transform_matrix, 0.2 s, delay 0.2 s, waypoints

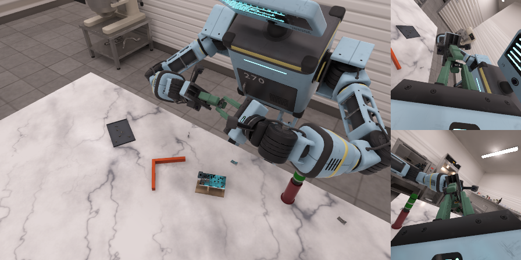R 492 -7 346, 25 91 33, 59 -41 70, 24. L 494 13 345, -41 -90 -17, -70 18 69, 27. Base. Camera 990 261 798, -58 -40 -71, -58 81 1
right matrix: -0.772 0.586 0.245 0.492 -0.021 -0.410 0.912 -0.007 0.635 0.699 0.329 0.346; gripper: 0.024
left matrix: 0.588 -0.699 -0.408 0.494 -0.404 0.184 -0.896 0.013 0.701 0.691 -0.174 0.345; gripper: 0.027
base: 0.000 0.000 0.000

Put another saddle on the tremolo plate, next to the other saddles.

right matrix: -0.773 0.586 0.245 0.490 -0.022 -0.410 0.912 -0.013 0.635 0.699 0.330 0.343
left matrix: 0.591 -0.690 -0.419 0.497 -0.408 0.193 -0.892 0.018 0.696 0.698 -0.167 0.346; gripper: 0.000
